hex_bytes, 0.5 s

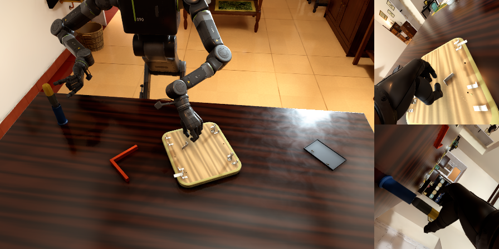R -577 773 1066, -72 10 -69, 70 9 -71, 71, tips 16 -12 123, 15 106 124, 6 43 74, -10 40 66, -21 39 60. L 8 888 856, 6 99 -12, -57 13 81, 6, tips 17 -32 106, 18 -62 107, 6 -44 74, -10 -40 66, -22 -39 59. Base. Camera 943, -1 68 73, 100 1 0

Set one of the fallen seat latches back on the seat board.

8027FE80580080080040E8008008008008008008008008008008008008008008007D97FF7F980B7A14DCED88008008008067F4802800800800800800800800800800800800800
